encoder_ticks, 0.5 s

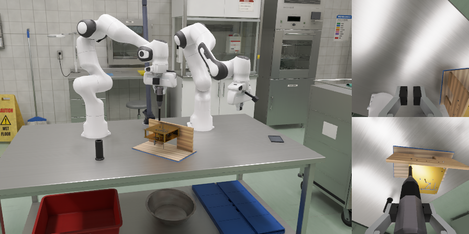R joints 31 -17 21 136 6 60 -88, 334 2 327, 1 -1 -100, 69 72 -1, 33. L joints -70 -23 62 143 27 51 5, 499 422 250, 0 0 -100, 54 -84 0, 8. Camera 2079 -364 663, -93 25 -26, 25 97 2
2405,1859,2283,3599,2118,2727,1048,33,1248,1784,2754,3678,2350,2631,2106,8

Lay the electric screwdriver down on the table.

2405,1850,2279,3579,2119,2756,1046,0,1247,1784,2754,3678,2350,2630,2107,9
